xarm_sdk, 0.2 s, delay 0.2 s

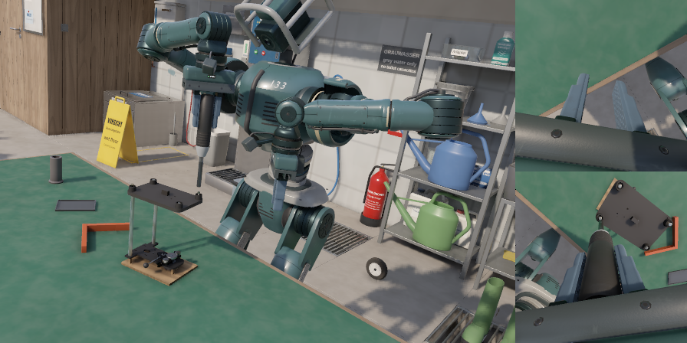R 395 85 1141, 0 0 -100, 87 -50 0, 32. L 311 262 991, 0 1 -100, -71 -71 -1, 30. Base. Camera 1056 824 1348, -73 -62 -30, -67 73 13
right.set_servo_cartesian([394.6, 84.7, 1141.4, 180.0, 0.0, 60.2])
right.set_gripper_position(251)
left.set_servo_cartesian([310.9, 262.3, 991.0, -179.6, 0.1, -45.0])
left.set_gripper_position(232)
base.move(0.0, 0.0, 0.0)

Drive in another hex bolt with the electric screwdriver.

right.set_servo_cartesian([397.6, 89.4, 1134.8, 179.9, 0.0, 60.1])
right.set_gripper_position(0)
left.set_servo_cartesian([310.7, 262.3, 991.0, -179.6, 0.0, -45.0])
base.move(-0.1, 0.2, 0.0)
